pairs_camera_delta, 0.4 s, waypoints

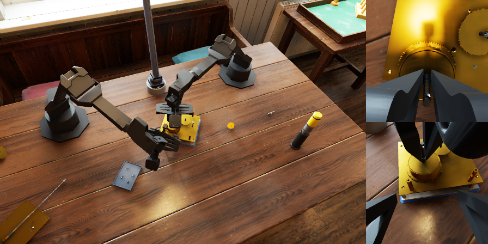R -67 54 1079, 18 -12 98, 95 29 -14, 60. L -42 4 1166, -8 62 78, 100 3 8, 7. Camera 1001, 7 -62 -78

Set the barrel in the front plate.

R: position x=-1 y=+0 z=+1 rotation rx=+0.2 ry=+0.2 rz=+0.2 grip=+1 | L: position x=+1 y=+3 z=+8 rotation rx=+0.3 ry=+0.2 rz=-0.1 grip=-7
